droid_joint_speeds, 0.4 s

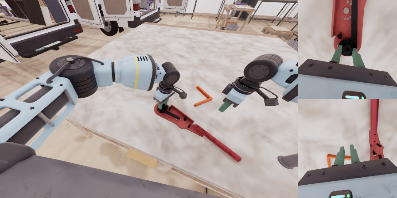R joints 133 49 -106 98 97 -81 -5, 539 -280 108, 0 1 -100, -79 61 0, 18. L joints 120 6 -101 73 92 -79 119, 557 -4 42, 0 1 -100, -79 62 0, 32. Torso joints 347. Base. Head 10 49. Camera 211 14 484, 64 11 -76, 17 -98 0

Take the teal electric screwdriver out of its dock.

[0.00, 0.00, 0.00, 0.00, 0.00, 0.00, 0.00, 0.84, 0.00, 0.00, 0.00, 0.00, 0.00, 0.00, 0.00, 0.61, 0.000, 0.000, 0.000, 0.000, 0.00, 0.00]
